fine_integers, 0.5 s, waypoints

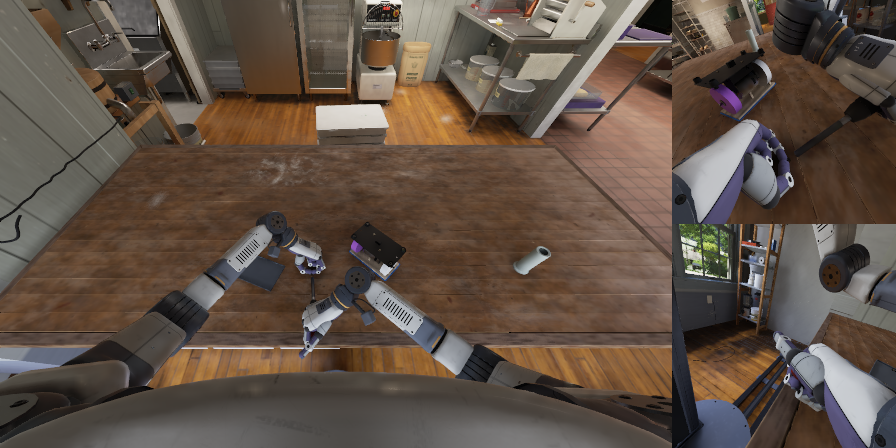R 243 59 11, -49 16 -86, -19 94 28, 0, tips 68 94 80, 21 40 74, 5 33 60, -12 30 57, -27 39 69. L 459 81 -5, -36 -3 -93, -8 100 0, 0, tips 18 -41 105, 19 -53 107, 7 -45 63, -10 -43 56, -22 -42 51. Base. Head 0 52. Camera 124 0 698, 61 0 -79, 0 -100 0
24274,5929,1099,3551,-26136,-3174,0,6765,9425,7957,2130,3953,7383,522,3264,5987,-1153,3009,5680,-2736,3945,6901,45870,8128,-493,1188,-27745,155,0,1814,-4060,10539,1917,-5309,10704,673,-4486,6293,-991,-4328,5590,-2234,-4167,5062,0,0,0,-10,9091

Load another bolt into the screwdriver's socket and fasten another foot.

24450,5949,882,3563,-26187,-3172,0,6452,9588,7985,2140,3959,7086,530,3478,5685,-1157,3137,5401,-2746,3998,6750,45869,8130,-492,1189,-27747,155,0,1929,-5461,9649,2232,-3910,9624,670,-4489,6286,-998,-4341,5577,-2208,-4168,5054,1,-19,1,-22,9082
